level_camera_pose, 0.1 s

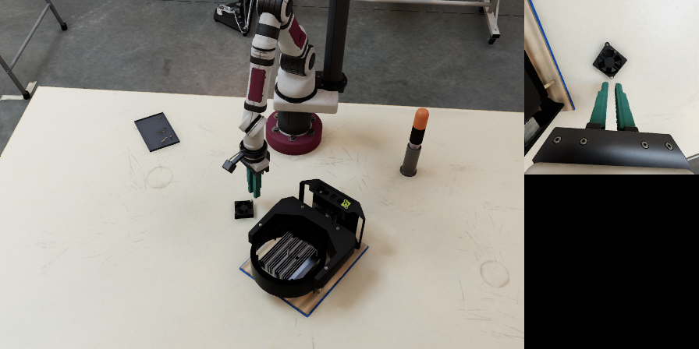R -27 1218 1070, 0 100 0, -60 0 80, 12. Camera 1267, 0 73 68, 100 0 0
R493804518500600500440500580012

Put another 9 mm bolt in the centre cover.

R493806517
